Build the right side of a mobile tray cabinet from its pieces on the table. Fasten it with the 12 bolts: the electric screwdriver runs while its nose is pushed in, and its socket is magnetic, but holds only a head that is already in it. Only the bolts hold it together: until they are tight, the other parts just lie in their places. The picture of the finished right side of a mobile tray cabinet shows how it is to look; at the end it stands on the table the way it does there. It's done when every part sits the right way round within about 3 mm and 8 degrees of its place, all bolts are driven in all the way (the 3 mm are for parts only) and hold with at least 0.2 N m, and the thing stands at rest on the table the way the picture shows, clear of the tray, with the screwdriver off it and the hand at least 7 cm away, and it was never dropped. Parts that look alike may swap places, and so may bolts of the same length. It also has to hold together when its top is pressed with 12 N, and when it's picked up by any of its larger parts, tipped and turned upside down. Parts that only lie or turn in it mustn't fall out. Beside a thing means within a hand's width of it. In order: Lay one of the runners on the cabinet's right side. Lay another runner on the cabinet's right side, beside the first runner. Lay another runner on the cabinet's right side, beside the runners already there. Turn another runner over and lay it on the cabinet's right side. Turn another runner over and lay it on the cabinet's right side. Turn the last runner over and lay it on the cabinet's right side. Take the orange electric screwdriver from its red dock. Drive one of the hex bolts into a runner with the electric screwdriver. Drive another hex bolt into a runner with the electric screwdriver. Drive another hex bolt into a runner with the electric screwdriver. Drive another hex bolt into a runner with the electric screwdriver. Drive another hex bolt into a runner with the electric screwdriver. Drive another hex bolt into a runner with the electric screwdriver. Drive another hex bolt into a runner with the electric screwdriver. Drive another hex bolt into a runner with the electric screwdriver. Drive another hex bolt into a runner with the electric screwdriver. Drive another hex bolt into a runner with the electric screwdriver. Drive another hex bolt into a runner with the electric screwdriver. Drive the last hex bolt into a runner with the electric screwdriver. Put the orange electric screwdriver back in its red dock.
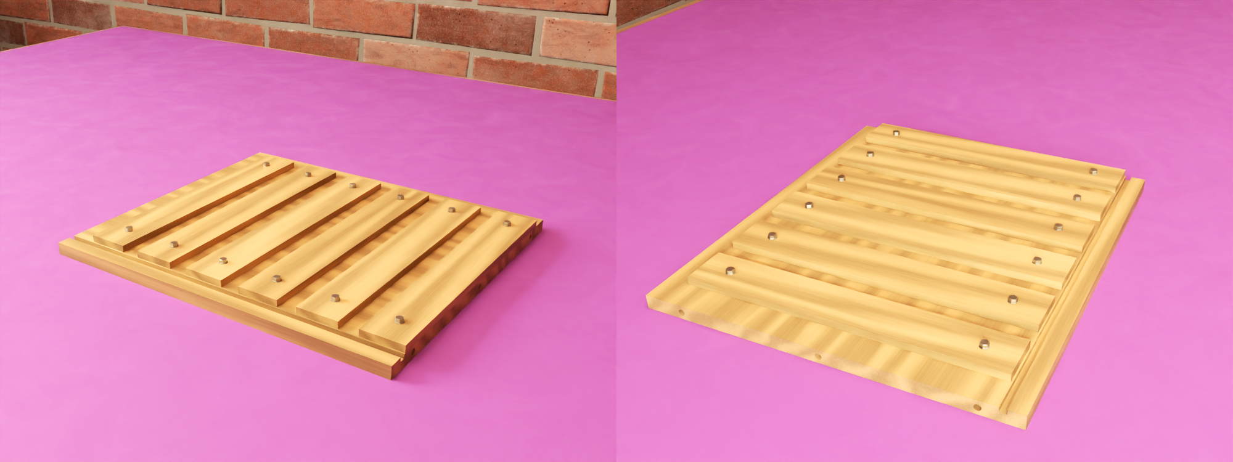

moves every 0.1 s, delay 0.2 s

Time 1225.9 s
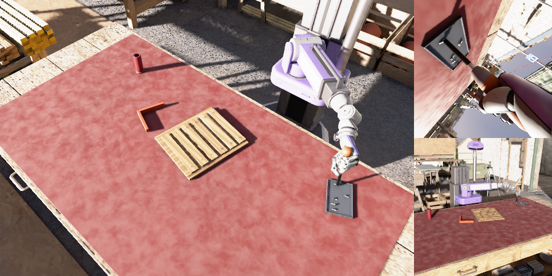C552 R608739403419519444558512420000t536565602i519531573m506529574r492526569l480527569e629725478

R493499509500505501500
R494499508500505500500
R496499508501505500500t498504497
R498499508501505500500
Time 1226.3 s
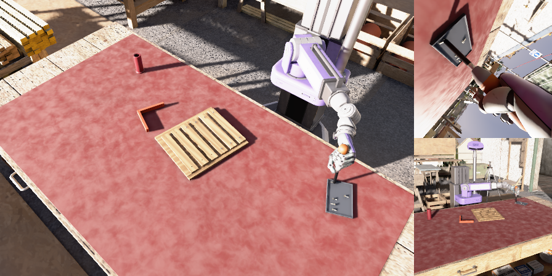C552 R605739406416518449553512416000t536565602i519531574m506529574r492526569l480527569e629725479

R499499507500505500500
R499499507500506500500
R499499506500506500500
R499499506501506501500i501499490
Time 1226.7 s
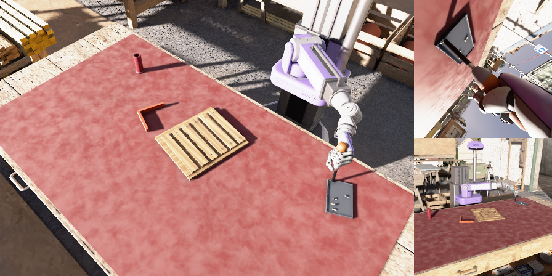C552 R605739409412519455547512413000t536566601i519531573m506529574r492526569l480527569e631725480

R498499504
R497499503
R497499502500500500500
R498499502m499500497
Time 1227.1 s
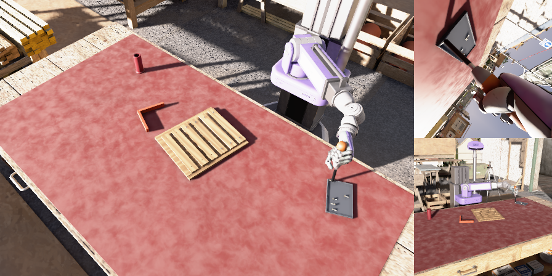C552 R604739410410518460542512410000t536566601i519531573m506529574r492526569l480527569e633725480

hold
R499499501t499503499
Rm500500498
R499499501
hold
Rt498503498
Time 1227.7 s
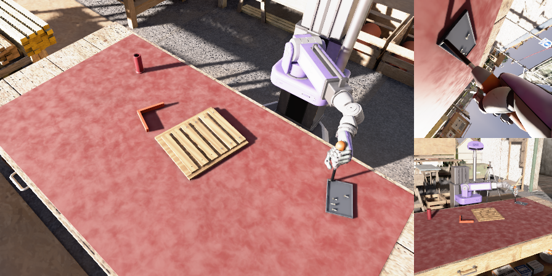C552 R603739410410518460542512410000t537565602i519531573m505529574r492526569l480527569e632726480

Rm501500498
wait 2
R500498500i501499490
R501497499
R500496499
R500495499502499501500
R502494496504499502500m500499498
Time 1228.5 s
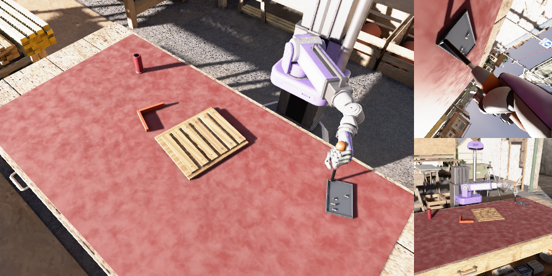C552 R604738410410518460542512410000t536565602i519531573m506529574r492526569l480527569e633725479

R506493492508498504500
R510493486512496506500l503501485
R512495483515495507500
R514496482516493508500
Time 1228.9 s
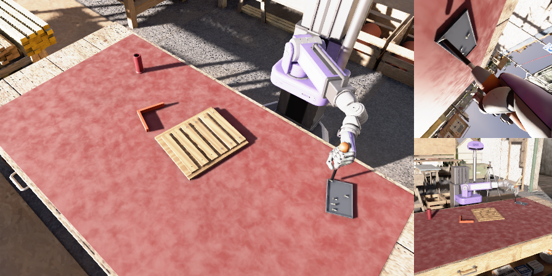C552 R605736408410516460543521412000t536565602i519531573m506529574r492526569l480527569e634723477

R515498484516492508500
R515500484516491508500
R515503485516491507500
R516505486515490507500m499500498
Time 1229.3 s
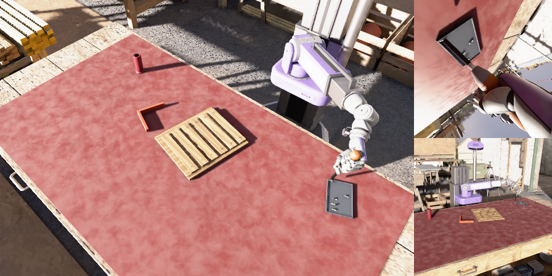C552 R612736400412514454547547425000t536565602i519531573m506528574r492526569l480528569e638717467

R517506488515489507500
R517507491514489507500t497504498
R517508493514488506500l502500485
R517509495514487506500
